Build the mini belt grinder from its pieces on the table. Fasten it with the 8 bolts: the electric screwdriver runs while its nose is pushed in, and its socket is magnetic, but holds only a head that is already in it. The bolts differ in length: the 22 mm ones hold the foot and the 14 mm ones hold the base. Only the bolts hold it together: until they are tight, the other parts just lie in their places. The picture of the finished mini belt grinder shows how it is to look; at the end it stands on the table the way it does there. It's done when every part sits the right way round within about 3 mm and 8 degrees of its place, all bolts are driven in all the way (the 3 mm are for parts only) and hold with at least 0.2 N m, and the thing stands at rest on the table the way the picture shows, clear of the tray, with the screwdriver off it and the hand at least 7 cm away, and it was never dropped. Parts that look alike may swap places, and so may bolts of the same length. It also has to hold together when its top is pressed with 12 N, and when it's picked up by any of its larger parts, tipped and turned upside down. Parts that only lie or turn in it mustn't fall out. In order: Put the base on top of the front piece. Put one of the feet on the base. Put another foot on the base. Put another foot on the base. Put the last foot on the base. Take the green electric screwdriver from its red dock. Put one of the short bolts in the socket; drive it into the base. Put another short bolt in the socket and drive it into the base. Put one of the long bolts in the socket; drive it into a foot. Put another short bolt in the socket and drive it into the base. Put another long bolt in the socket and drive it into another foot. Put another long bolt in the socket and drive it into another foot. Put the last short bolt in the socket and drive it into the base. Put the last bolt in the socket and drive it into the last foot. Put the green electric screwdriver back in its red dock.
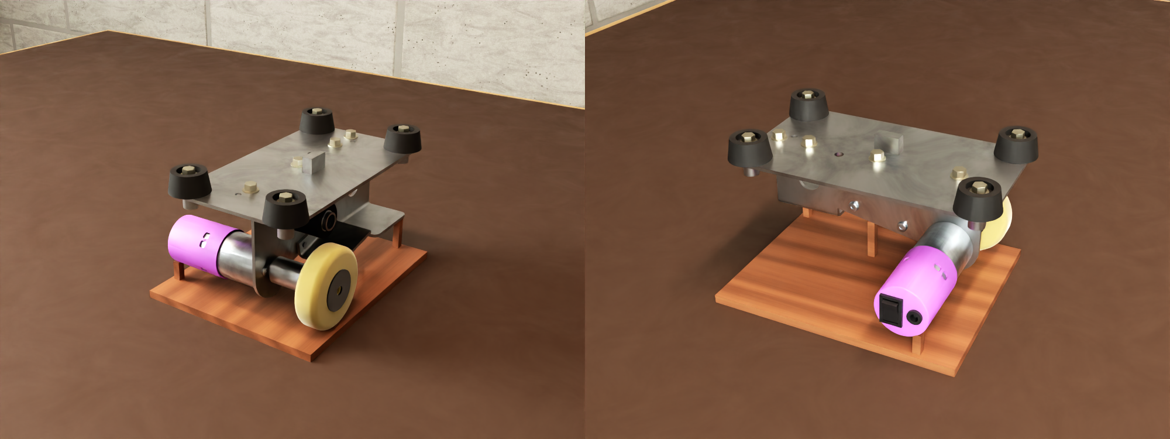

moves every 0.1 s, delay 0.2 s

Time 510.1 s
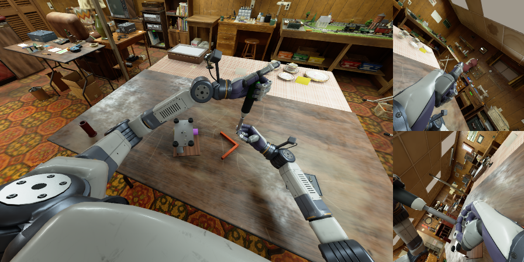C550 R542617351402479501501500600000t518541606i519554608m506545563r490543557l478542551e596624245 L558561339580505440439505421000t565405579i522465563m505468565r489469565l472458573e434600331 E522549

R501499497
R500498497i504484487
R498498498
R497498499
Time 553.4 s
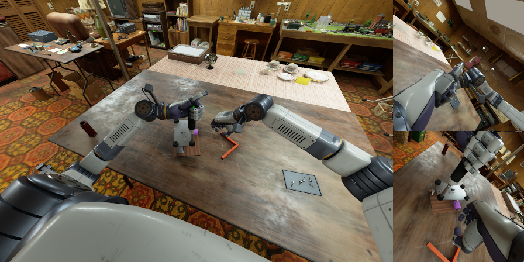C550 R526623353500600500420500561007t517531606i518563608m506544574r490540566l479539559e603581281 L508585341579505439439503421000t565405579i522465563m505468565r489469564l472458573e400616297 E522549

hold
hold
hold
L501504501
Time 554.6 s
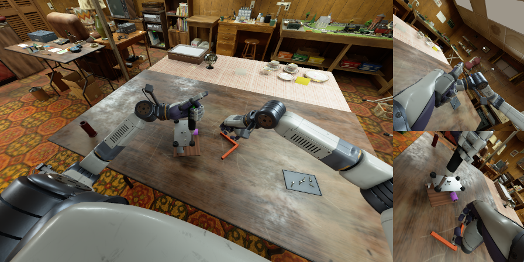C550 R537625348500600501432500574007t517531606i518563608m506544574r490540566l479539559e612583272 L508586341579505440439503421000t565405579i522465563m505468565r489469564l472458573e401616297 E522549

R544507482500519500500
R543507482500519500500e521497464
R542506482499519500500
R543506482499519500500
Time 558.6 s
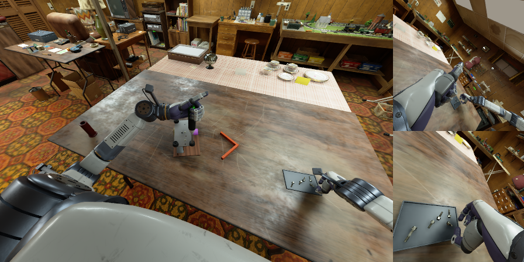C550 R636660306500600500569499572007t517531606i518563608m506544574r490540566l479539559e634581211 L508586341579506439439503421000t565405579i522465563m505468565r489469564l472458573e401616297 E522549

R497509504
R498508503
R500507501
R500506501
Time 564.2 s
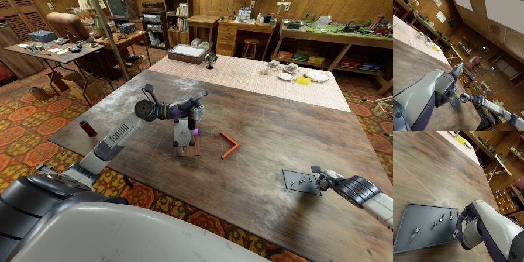C550 R634659307500600500568501574000t518543606i519552606m507545563r490543556l478542551e634581212 L508585341579506439439503421000t565405579i522465563m505468565r489469564l472458573e400616297 E522549

hold
hold
hold
hold
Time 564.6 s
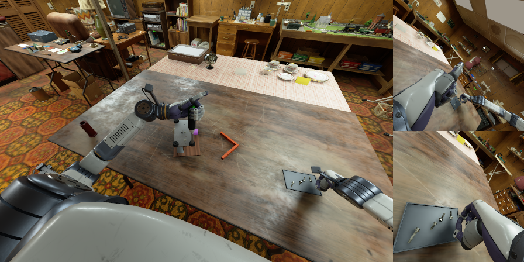C550 R634659307500600500568501574000t518543606i519552606m507545563r490543556l478542551e634581212 L508585341579506440439503421000t565405579i522465563m505468565r489469564l472458573e400616297 E522549

hold
hold
hold
hold
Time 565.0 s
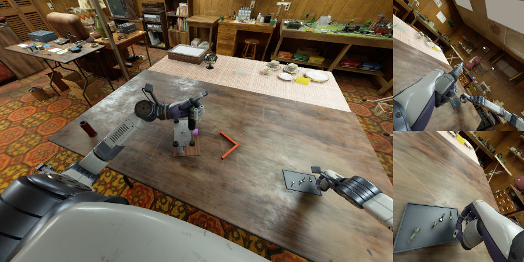C550 R634659307500600500568501574000t518543606i519552606m507545563r490543556l478542551e634581212 L508585341580506440439503420000t565405579i522465563m505468565r489469564l472458573e400616297 E522549

L500502501500500500500
hold
hold
hold
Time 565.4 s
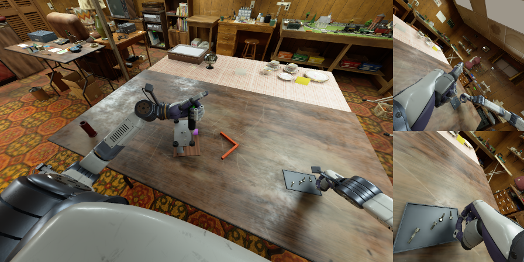C550 R634659307500600500568501574000t518543606i519552606m507545563r490543556l478542551e634581212 L508585341579506439439503421000t565405579i522465563m505468565r489469564l472458573e400616297 E522549

hold
hold
hold
hold
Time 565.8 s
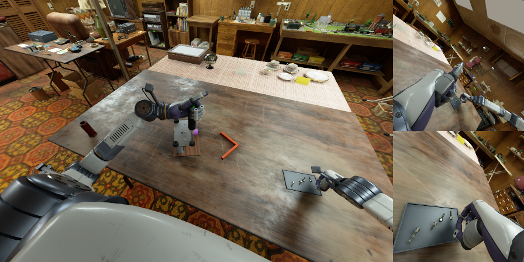C550 R634659307500600500568501574000t518543606i519552606m507545563r490543556l478542551e634581212 L508585341579506440439503421000t565405579i522465563m505468565r489469564l472458573e400615297 E522549

hold
hold
hold
hold
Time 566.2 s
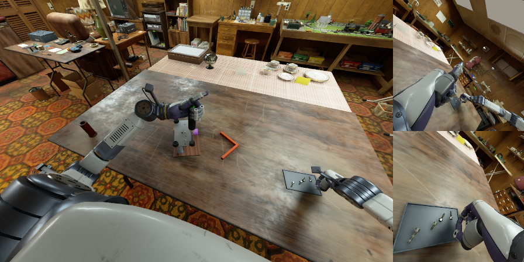C550 R634659307500600500568501574000t518543606i519552606m507545563r490543556l478542551e634581212 L508585341579506440439503421000t565405579i522465563m505468565r489469564l472458573e400615297 E522549

hold
hold
hold
hold
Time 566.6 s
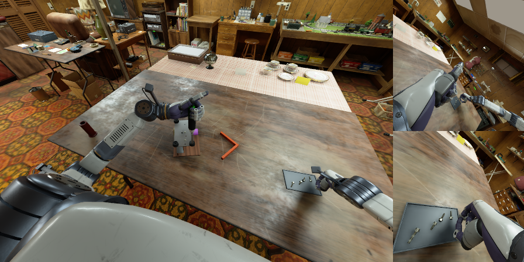C550 R634659307500600500568501574000t518543606i519552606m507545563r490543556l478542551e634581212 L508585341579506440439503421000t565405579i522465563m505468565r489469564l472458573e400615297 E522549

hold
hold
hold
hold
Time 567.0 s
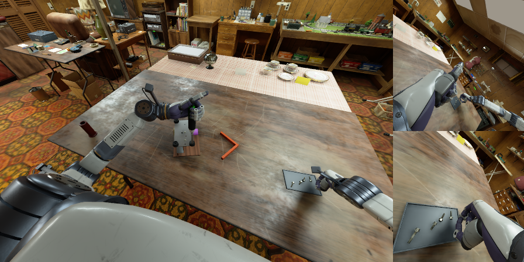C550 R634659307500600500568501574000t518543606i519552606m507545563r490543556l478542551e634581212 L508585341579506440439503421000t565405579i522465563m505468565r489469564l472458573e400615297 E522549

hold
hold
hold
L499501501
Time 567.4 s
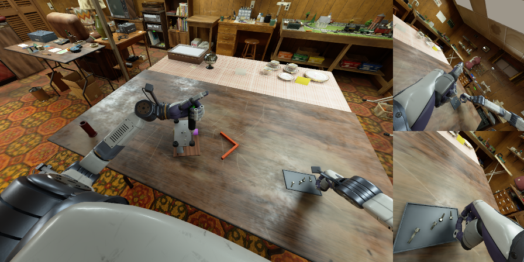C550 R634659307500600500568501574000t518543606i519552606m507545563r490543556l478542551e634581212 L508585341579506439439503421000t565405579i522465563m505468565r489469564l472458573e400615297 E522549

L498495501
L498486501500500499500
L504477501500500498500
L512473500
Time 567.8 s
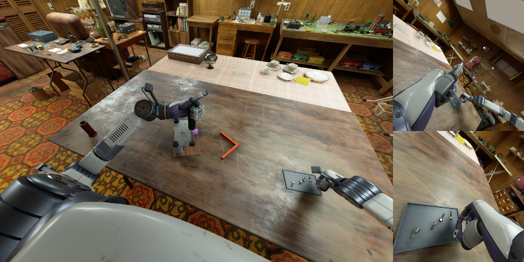C550 R634659307500600500568501574000t518543606i519552606m507545563r490543556l478542551e634581212 L508585341579506439439503421000t565405579i522465563m505468565r489469564l472458573e400615297 E522549

L522477499501501500500
L529483500501500500500
L532487501
L532487501
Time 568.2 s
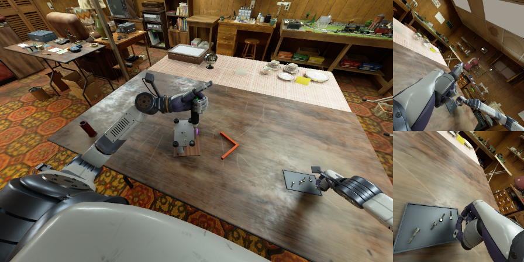C550 R634659307500600500568501574000t518543606i519552606m507545563r490543556l478542551e634581212 L512576341579504439439504421000t565405579i522465563m505468565r489469564l472458573e403613304 E522549

L531487501
L531487501
L533487501
L534487501
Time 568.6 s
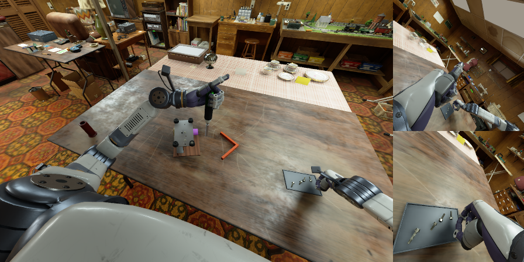C550 R634659307500600500568501574000t518543606i519552606m507545563r490543556l478542551e634581212 L525570342579504439439504421000t565405579i522465563m505468565r489469564l472458573e412612312 E522549

L533488501
L533488500
L533489500
L532491500
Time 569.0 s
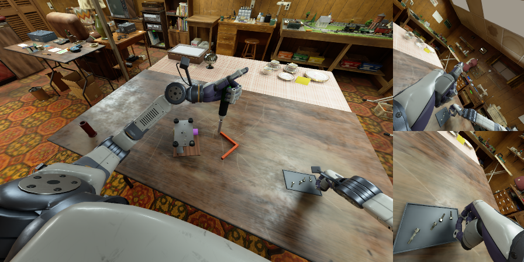C550 R634659307500600500568501574000t518543606i519552606m507545563r490543556l478542551e634581212 L539565342579504439439504421000t565405579i522465563m505468565r489469564l472458573e423610321 E522549

L528495498
L523500495
L518502494
L513503494
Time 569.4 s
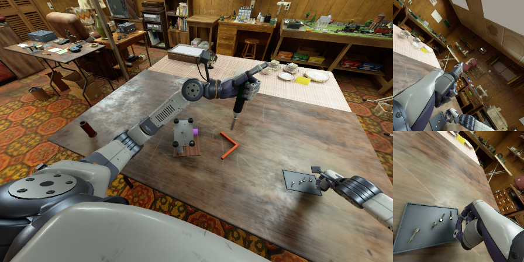C550 R634659307500600500568501574000t518543606i519552606m507545563r490543556l478542551e633581212 L552562342579504439439504421000t565405579i522465563m505468565r489469564l472458573e435608326 E522549

L507501496
hold
hold
hold
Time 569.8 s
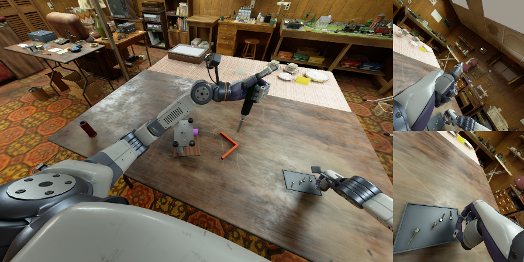C550 R634659307500600500568501574000t518543606i519552606m507545563r490543556l478542551e634581212 L558563340579504439439504421000t565405579i522465563m505468565r489469564l472458573e440609326 E522549

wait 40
R500498500t502515490i503487492
R500494500t501506495i501494496m500500503r500498502l501499503
R500491500t500495499i500505500m500497506r500498506
Rt500489502i499510501m500500508l501498507
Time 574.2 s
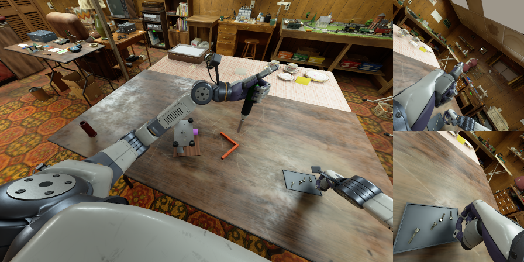C550 R634659307499600500568501574000t518543606i519552607m507545563r490543556l478542551e634581212 L558563340579504439439504421000t565405579i522465563m505468565r489469564l472458573e440609326 E522549

Rt500489502m500500505r500499504l500499504
Rm500500503r500500502
Rt499497500i499503501m499500504r500500502l500500502
Rr500500502
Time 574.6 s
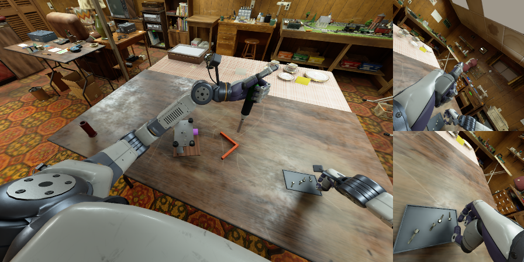C550 R634657307500600500568501574005t518533607i518561607m507544570r490541562l479540557e634580211 L558563340579504439439504421000t565405579i522465563m505468565r489469564l472458573e440609326 E522549

R502499500500499500500t500500499r500500502
R509496499500496500500r500500502l500500501
R519492497500492500500m500500501r500500502
R528489496500488500500
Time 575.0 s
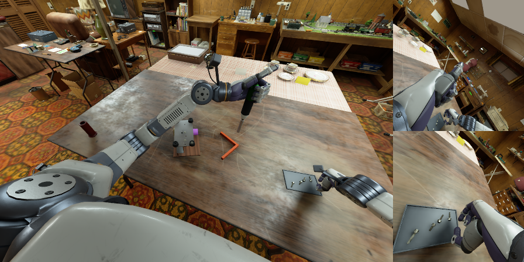C550 R635657307499600500567501574007t517531606i518563608m506544574r490541564l479540559e634580211 L558563340579504439439504421000t565405579i522465563m505468565r489469564l472458573e440609326 E522549

R533487495500486500500
R534485495501485500500
R532484495501486500500
R527485495500487500500
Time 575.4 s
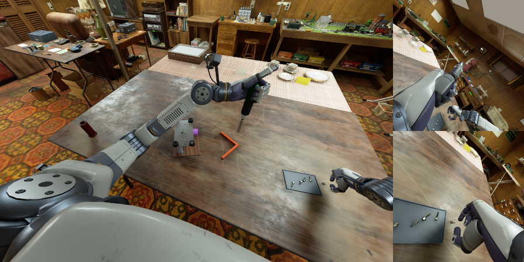C550 R646652305500600499553501585007t518531606i518563608m506543574r490540566l479540559e635575207 L558563340579504439439504421000t565405579i522465563m505468565r489469564l472458573e440609326 E522549

R523487496500489499500
R517491497500492499500
R513494498501494500500
R507497499
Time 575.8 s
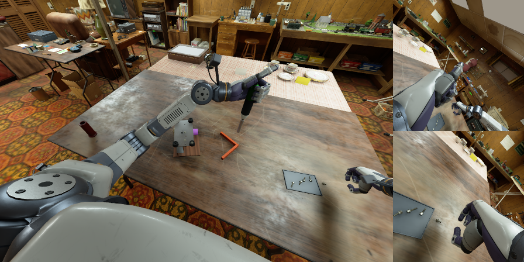C550 R657647304500600499538500592007t518531606i518563608m506543574r490540566l479540559e635570204 L558563340579504439439504421000t565405579i522465563m505468565r489469564l472458573e440609326 E522549

R502499500500499500500
hold
hold
hold
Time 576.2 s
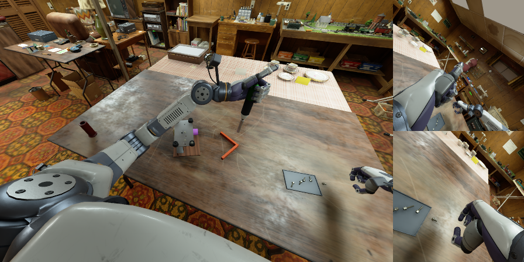C550 R659646303500600500534500594007t518531606i518563608m506543574r490540566l479540559e635569204 L558563340579504439439504421000t565405579i522465563m505468565r489469564l472458573e440609326 E522549

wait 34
R499501500
R496507503500498500500
R492515506500496500500
R490521508500495500500
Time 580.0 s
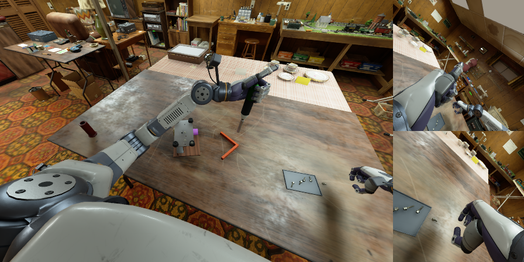C550 R659646304500600500534500594007t518531606i518563608m506543574r490540566l479540559e636570204 L558563340579504439439504421000t565405579i522465563m505468565r489469564l472458573e440609326 E522549

R489524509500495500500
R490522508500495500500
R491519506501495500500
R493515505
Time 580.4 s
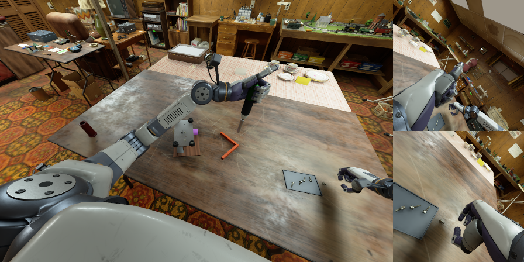C550 R655655307500600500528500596007t518531606i518563608m506543574r490540566l479540559e635574208 L558563340579504439439504421000t565405579i522465563m505468565r489469564l472458573e440609326 E522549

R494511504500498500500
R497505502
R499502501500499500500
R500500500
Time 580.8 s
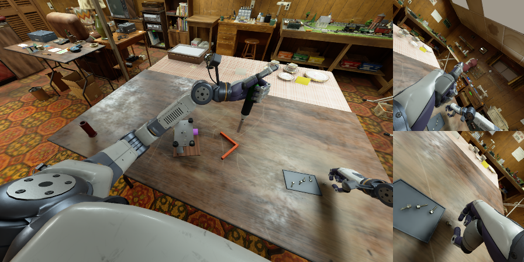C550 R652660309500600500523500597007t518531606i518563608m506543574r490540566l479540559e635578211 L558563340579504439439504421000t565405579i522465563m505468565r489469564l472458573e440609326 E522549

hold
hold
hold
hold
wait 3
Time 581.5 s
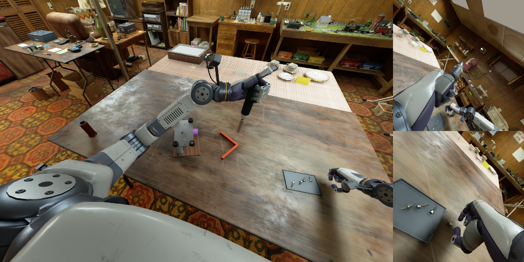C550 R652660309500600500523500597007t518531606i518563608m506543574r490540566l479540559e635578211 L558563340579504439439504421000t565405579i522465563m505468565r489469564l472458573e440609326 E522549

R499500500
R497504501500497500500
R495508502500495499500e500501505
R494510502500496499500
R496509501500498500500
R497508500
R499507500
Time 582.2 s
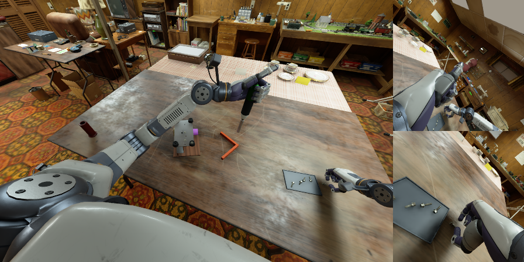C550 R651663310501600500518500598007t518531606i518563608m506543574r490540566l479540559e635578213 L558563340579504439439504421000t565405579i522465563m505468565r489469564l472458573e440609326 E522549

R500505500
R500504500
R500504500
R500505500
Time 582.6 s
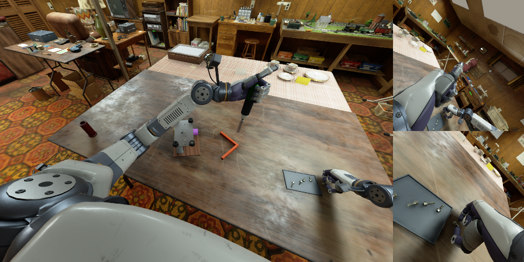C550 R650666310500600500518500598007t518531606i518563608m506543574r490540566l479540559e634580214 L558563340579504439439504421000t565405579i522465563m505468565r489469564l472458573e440609326 E522549

hold
hold
Rt500502500i500499500
Rt500502499i500497499m500500499r500500499
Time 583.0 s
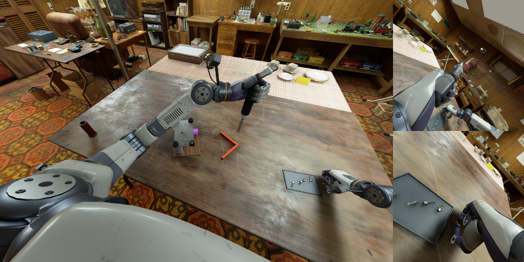C550 R650667310500600500518500598007t518532606i518563608m506543574r490540566l479540559e634581215 L558563340579504439439504421000t565405579i522465563m505468565r489469564l472458573e440609326 E522549

Rt500505498i501495498m500500497r500500497l500500498
Rt500505498i501494498
Rt500505498i501495498m500500497r500500497l501500497
Rm500500497r500500497
Rt500501500i500499500m500500497l501501498
Rt500502500i500498500m500500497r500500497l500500498
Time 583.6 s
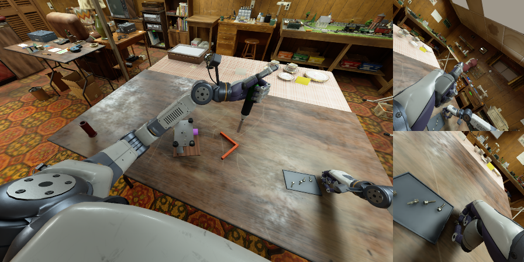C550 R650668310500600500518500598000t518537604i519558606m506543571r490540563l479540557e634581214 L558563340579504439439504421000t565405579i522465563m505468565r489469564l472458573e440609326 E522549

Rt500502500i500497500m500500497l500500498
Rt500503500m500500497r500501497l500500498
Rt500504499i500497499m500500497r500501497l500501498
Ri501496499l500501498
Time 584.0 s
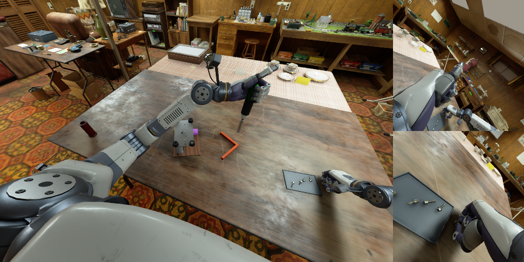C550 R650668310500600500518500598000t518539604i519556606m506543567r490540560l479540554e634581214 L558563340579504439439504421000t565405579i522465563m505468565r489469564l472458573e440609326 E522549

Rm500501498r500501498l500501498
R500499500t501504498
R500497500t501505498r500501499l500501499
R500494499m500501499r500501499
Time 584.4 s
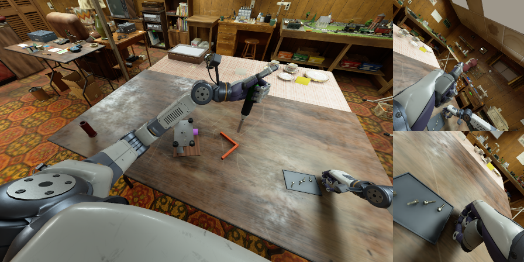C550 R650667310500600500518500598000t518539605i519555607m506543564r490541557l479541552e634581215 L558563340579504439439504421000t565405579i522465563m505468565r489469564l472458573e440609326 E522549

R500491499i500496498
R500489499i500495498
R499488500
R499492500
